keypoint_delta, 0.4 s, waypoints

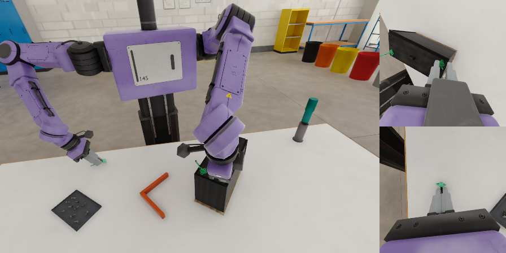R -427 541 545, 42 90 13, 30 0 -95, 4. L 85 376 318, 20 93 30, -31 35 -88, 18. Base. Camera 1334, -2 56 83, 100 4 0

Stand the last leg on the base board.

R585460413474510498485506514 L500500501501499499501500499 B500500500
